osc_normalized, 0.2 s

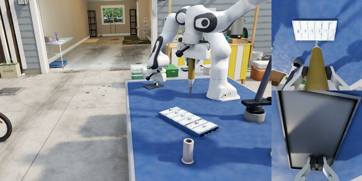R 450 -690 776, 1 0 -100, 61 -79 1, 6. L 358 -36 1077, 0 1 -100, 49 -87 -1, 35. Camera 710 1047 1322, -5 -94 -33, -100 6 -3

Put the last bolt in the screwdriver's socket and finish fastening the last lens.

[0.000, 0.001, 0.000, 0.000, 0.000, 0.000, 0.84, 0.256, -0.148, 0.050, 0.000, 0.000, 0.000, 0.38]
